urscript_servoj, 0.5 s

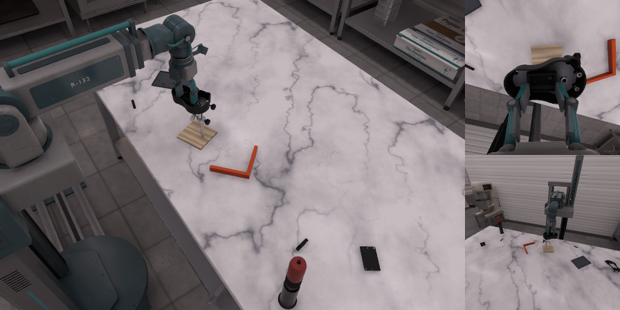R joints -4 89 12 12 0 -89 163, 533 34 185, 1 0 -100, 37 -93 0, 47. Torso joints 691. Base. Camera 137 -810 972, 36 54 -76, 83 -56 0
servoj([-0.0702, 1.5522, 0.012, 0.012, 0.0007, -1.5452, 2.8376])
rq_move(131)
set_torso([0.691])
set_base([0.000, 0.000, 0.0000])

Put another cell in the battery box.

servoj([-0.0702, 1.5704, 0.012, 0.012, 0.0008, -1.5633, 2.8377])
rq_move(130)
